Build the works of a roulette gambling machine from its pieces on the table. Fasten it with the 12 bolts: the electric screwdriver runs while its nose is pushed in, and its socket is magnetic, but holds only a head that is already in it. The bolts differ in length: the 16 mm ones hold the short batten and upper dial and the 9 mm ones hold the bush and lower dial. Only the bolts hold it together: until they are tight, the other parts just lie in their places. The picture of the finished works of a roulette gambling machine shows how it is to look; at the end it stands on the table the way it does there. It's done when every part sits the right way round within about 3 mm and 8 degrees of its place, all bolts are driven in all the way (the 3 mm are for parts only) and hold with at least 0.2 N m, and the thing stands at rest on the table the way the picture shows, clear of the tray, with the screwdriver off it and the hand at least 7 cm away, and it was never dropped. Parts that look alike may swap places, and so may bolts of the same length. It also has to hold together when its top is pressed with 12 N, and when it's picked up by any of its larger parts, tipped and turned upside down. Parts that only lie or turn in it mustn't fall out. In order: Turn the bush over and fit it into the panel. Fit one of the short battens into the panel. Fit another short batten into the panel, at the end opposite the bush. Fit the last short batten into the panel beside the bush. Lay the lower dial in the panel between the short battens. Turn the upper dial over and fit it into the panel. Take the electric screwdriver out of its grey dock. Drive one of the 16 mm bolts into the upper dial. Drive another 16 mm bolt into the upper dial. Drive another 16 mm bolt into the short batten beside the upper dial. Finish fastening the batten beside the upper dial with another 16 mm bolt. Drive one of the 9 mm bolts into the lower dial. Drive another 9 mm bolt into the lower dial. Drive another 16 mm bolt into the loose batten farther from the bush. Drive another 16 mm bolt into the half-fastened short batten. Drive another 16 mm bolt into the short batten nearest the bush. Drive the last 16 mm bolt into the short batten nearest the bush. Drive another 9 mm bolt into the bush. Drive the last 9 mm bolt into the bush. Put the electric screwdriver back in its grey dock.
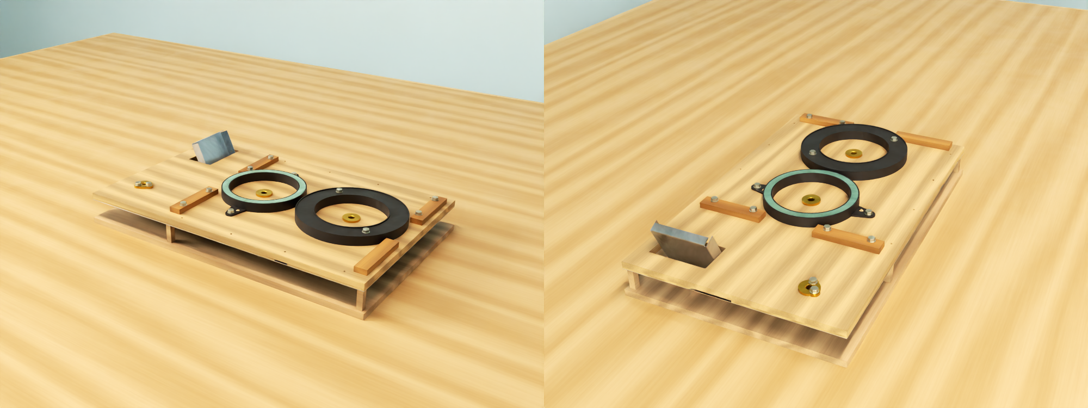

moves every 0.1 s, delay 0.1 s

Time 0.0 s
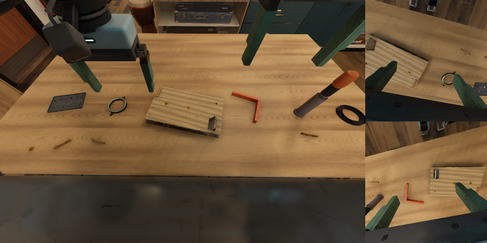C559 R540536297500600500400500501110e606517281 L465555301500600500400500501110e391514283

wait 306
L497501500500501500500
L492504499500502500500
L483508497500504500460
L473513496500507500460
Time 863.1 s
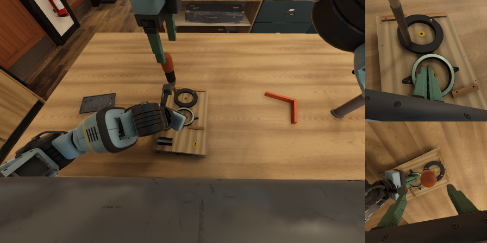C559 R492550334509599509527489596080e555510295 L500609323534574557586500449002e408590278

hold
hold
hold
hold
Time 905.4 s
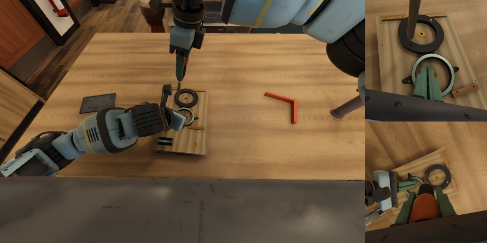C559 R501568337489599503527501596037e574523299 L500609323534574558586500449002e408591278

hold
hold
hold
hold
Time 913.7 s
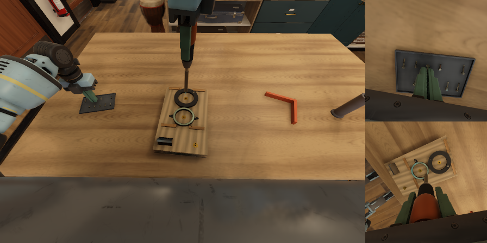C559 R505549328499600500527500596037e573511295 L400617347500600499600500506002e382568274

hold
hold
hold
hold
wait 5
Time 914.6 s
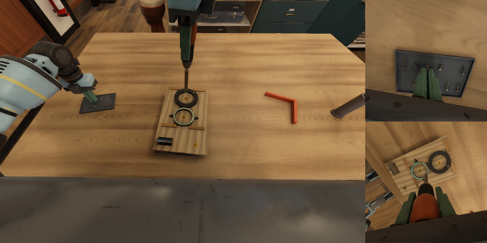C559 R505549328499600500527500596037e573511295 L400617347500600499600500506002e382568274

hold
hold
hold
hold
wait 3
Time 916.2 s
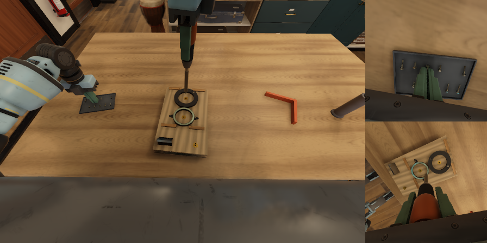C559 R505549328499600500527500596037e573511295 L400618347500600499600500506002e382568274

hold
hold
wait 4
L500500500500500500515
L500500500500500500508
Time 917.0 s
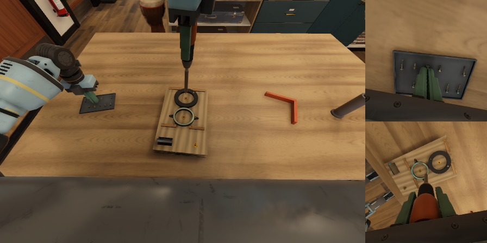C559 R505549328499600500527500596037e573511295 L400618347500600499600500506002e382568274

hold
hold
hold
hold
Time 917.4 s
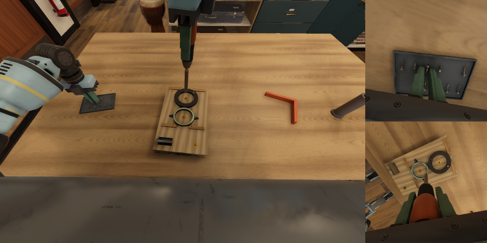C559 R505549328499600500527500596037e573511295 L400618347500600499600500506010e382568274

L500498500
L500494500
L500491500
L500491500
L500493500
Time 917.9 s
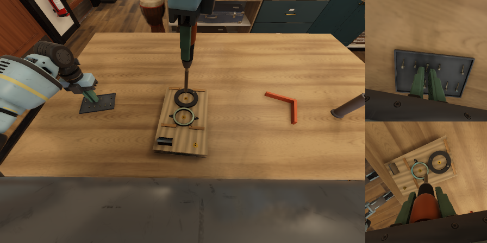C559 R505549328499600500527500596037e573511295 L400616347500600499600500506010e382567274

hold
hold
hold
hold
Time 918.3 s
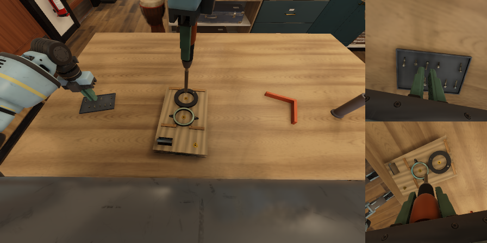C559 R505549328499600500527500596037e573511295 L400614347500600499600500506010e382567274

hold
hold
hold
hold
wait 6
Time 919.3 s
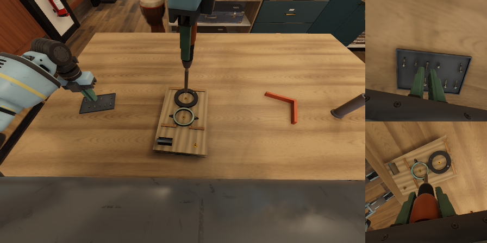C559 R505549328499600500527500596037e573511295 L400615347500600499600500506010e382567274

hold
hold
hold
hold
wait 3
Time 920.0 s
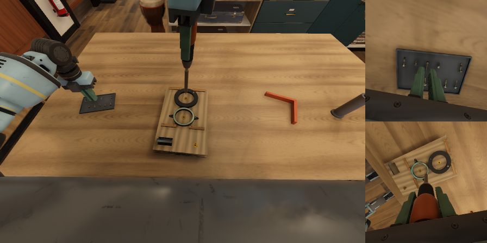C559 R505549328499600500527500596037e573511295 L400615347500600499600500506010e382567274

hold
hold
hold
hold
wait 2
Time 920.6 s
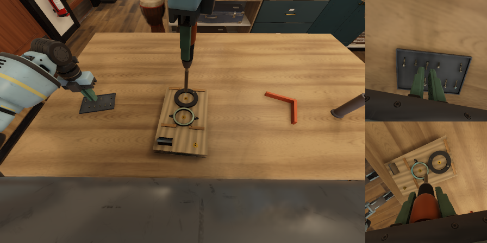C559 R505549328499600500527500596037e573511295 L400615347500600499600500506010e382567274

hold
hold
hold
hold
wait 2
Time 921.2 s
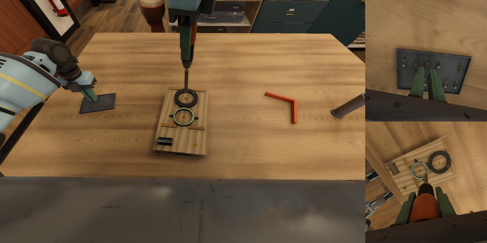C559 R505549328499600500527500596037e573511295 L400615347500600499600500506010e382567274

hold
hold
hold
hold
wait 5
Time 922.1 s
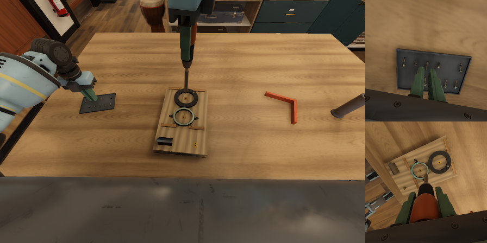C559 R505549328499600500527500596037e573511295 L400615347500600499600500506010e382567274

hold
hold
hold
hold
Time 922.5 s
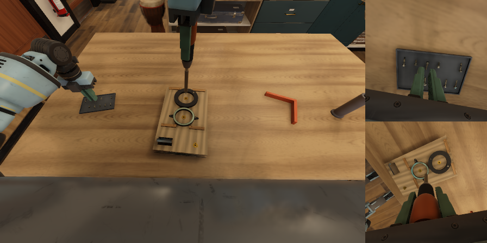C559 R505549328499600500527500596037e573511295 L400615347500600499600500506010e382567274

hold
hold
hold
hold
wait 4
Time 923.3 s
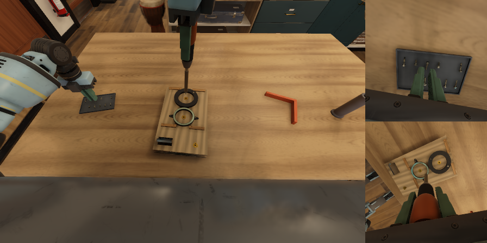C559 R505549328499600500527500596037e573511295 L400615347500600499600500506010e382567274

hold
hold
hold
hold
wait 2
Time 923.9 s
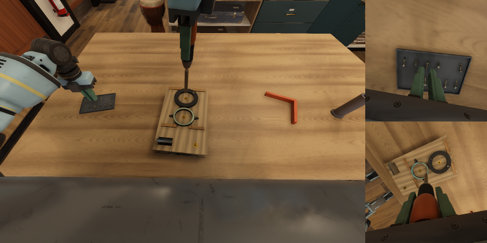C559 R505549328499600500527500596037e573511295 L400615347500600499600500506010e382567274

hold
hold
hold
hold
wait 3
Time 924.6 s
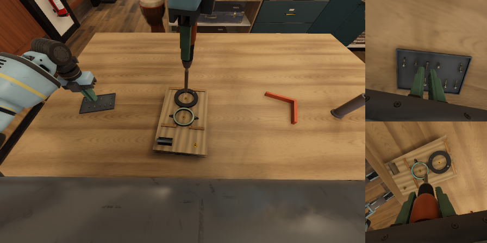C559 R505549328499600500527500596037e573511295 L400615347500600499600500506010e382567274

hold
hold
hold
hold
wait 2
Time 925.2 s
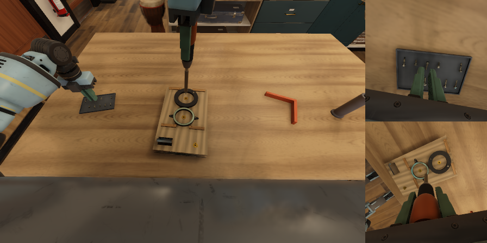C559 R505549328499600500527500596037e573511295 L400615347500600499600500506010e382567274

hold
hold
hold
hold
hold
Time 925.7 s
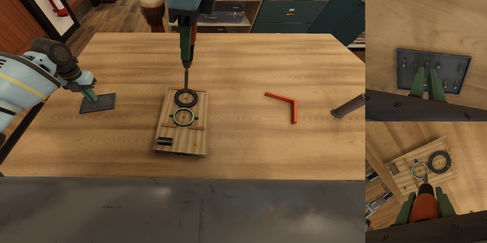C559 R505549328499600500527500596037e573511295 L400615347500600499600500506010e382567274

hold
hold
L499496500
L499491499
L502484497501500499500
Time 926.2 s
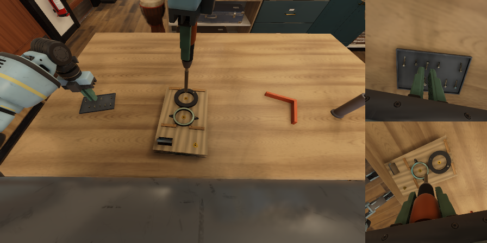C559 R505549328499600500527500596037e573511295 L400613347500600499600500506010e382566274

L504478494
L509473486503500497500
L516472479505500495500
L522474472506500493500
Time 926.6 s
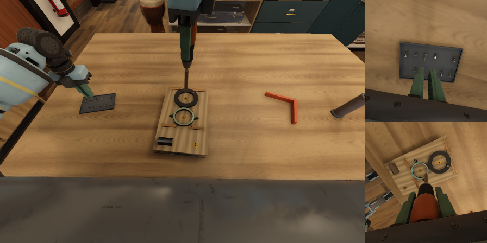C559 R505549328499600500527500596037e573511295 L403603343503600503600497506010e377564269

L528475468508500492500
L530476463508500491500
L530475461508500490500
L532474461509500490500
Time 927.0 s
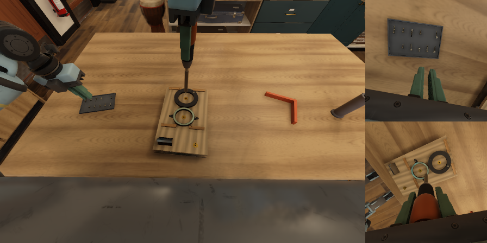C559 R505549328499600500527500596037e573511295 L415592329515598515599484505010e368562257

L533475464508500491500
L530477467507500491500
L526480471507500491500
L519485478505500493500
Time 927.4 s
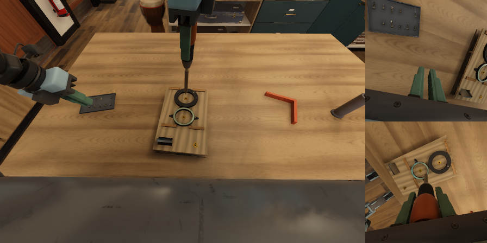C559 R505549328499600500527500596037e573511295 L428581314527592528596472503010e362557247

L512491485503500496500e494489489
L506496492
L503498498501501499500
L501500500
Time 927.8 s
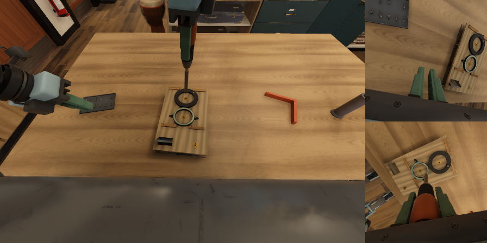C559 R505549328499600500527500596037e573511295 L433578308531590532594467501010e360555244

hold
hold
hold
B499504500
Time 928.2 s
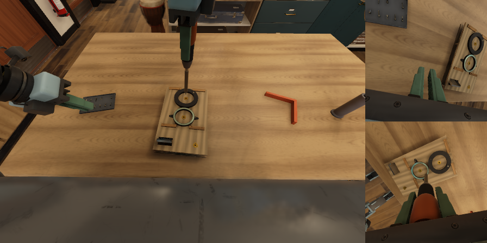C559 R505549328499600500527500596037e573511295 L433578308532589532594466501010e360555244

B499511500
B498519500
B497525500
B497529500
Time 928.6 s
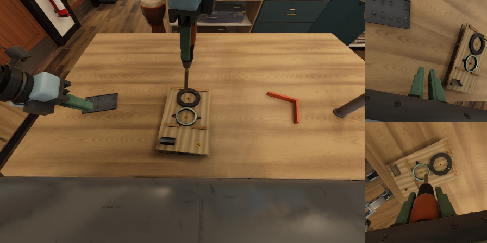C559 R500547329499600500527500596037e567509295 L428576309532589532594467500010e353553244

B497531500
B496532500
B496531500
B497528500
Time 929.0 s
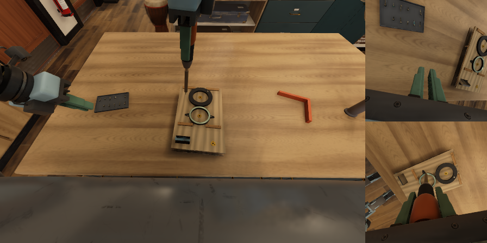C559 R498544329499600500527500596037e565507296 L425574309531589532594466501010e352550243

B497523500
B498517500
B499510500
hold
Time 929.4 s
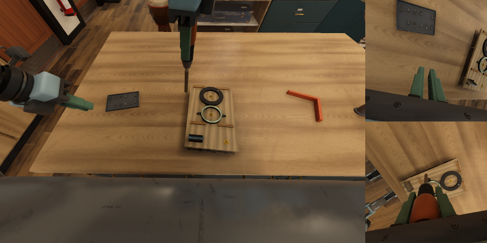C559 R504546329499600500528500596037e572509296 L431576309532589532594466500010e358552245

hold
hold
hold
hold
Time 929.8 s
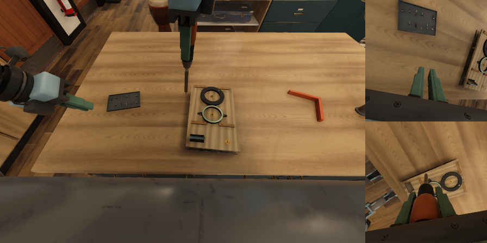C559 R505549328499600500527500596037e573512295 L432579308532589532594466501010e360555243

hold
hold
hold
hold
hold
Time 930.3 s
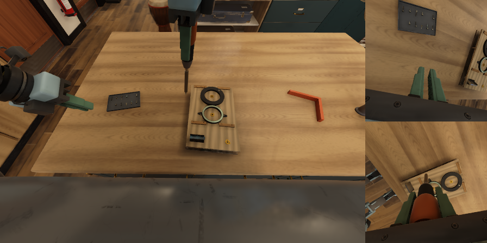C559 R504549328499600500527500596037e573512295 L432579308532589532594466501010e360555243

hold
hold
hold
hold
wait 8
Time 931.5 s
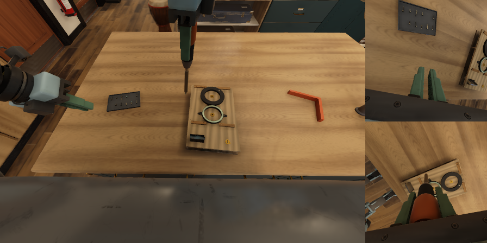C559 R504549328499600500527500596037e573512295 L432579308532589532594466501010e360555243

hold
hold
hold
hold
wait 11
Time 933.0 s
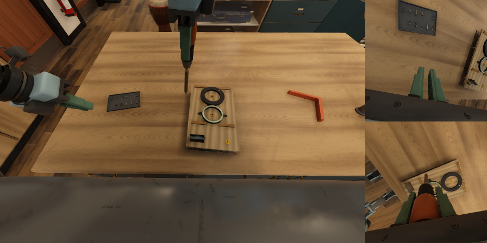C559 R504549328499600500527500596037e573512295 L432579308532589532594466501010e360555243

hold
hold
hold
hold
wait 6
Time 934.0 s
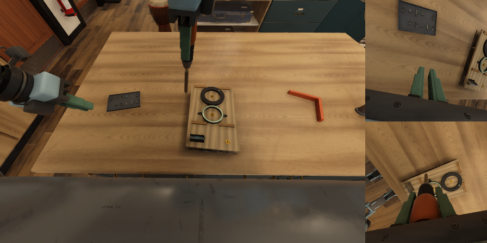C559 R504549328499600500527500596037e573512295 L432579308532589532594466501010e360555243

hold
hold
hold
hold
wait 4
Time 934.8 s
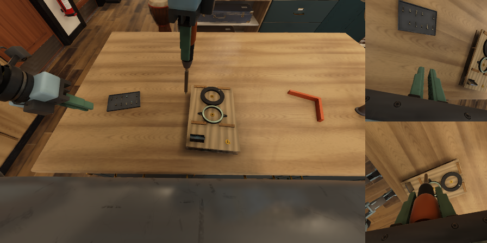C559 R504549328499600500527500596037e573512295 L432579308532589532594466501010e360555243

hold
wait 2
R499498498 L501500500499498499505
R496496494 L504501501498495497500
R493495490 L508502501495489493500
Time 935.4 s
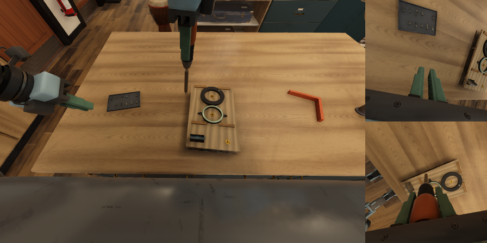C559 R504549327499600500527500596037e572512295 L432579308532589532594465503015e360556244

R491496486 L512503502492482488497
R492498486 L515504503489477484500
R494500487 L517504504486473482500
R496501491 L518504504484472481500
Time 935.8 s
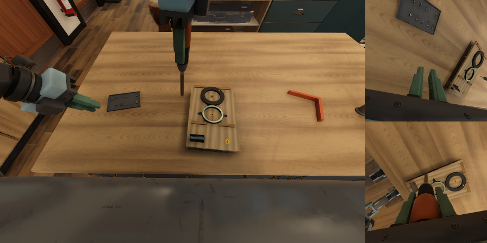C559 R501548322499600500527500596037e571511295 L438580309540586530580451535012e361560246

R498500495 L518504503483472481500
L517504502481472481500
R500500500 L518504502480472481500
L518503502480473482500
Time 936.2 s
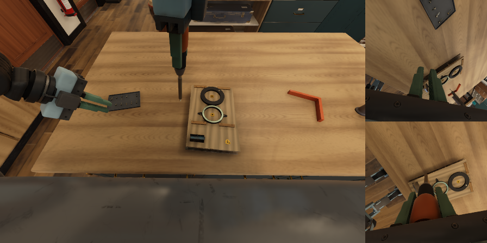C559 R500549320499600500527500596037e571511295 L447582310554580527534450580012e364565247

L518503502479474483500
L519503503477475482500
R501499500 L519504503476476482500
L519504503475476483500
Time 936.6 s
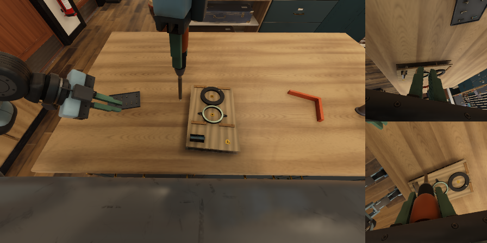C559 R500549320499600500527500596037e571511295 L454584312564573524494473596012e367570250

L518504503474477484500
L518504503473478484500
L519503503472478484500e508511505
R499500500 L519503503472479484500
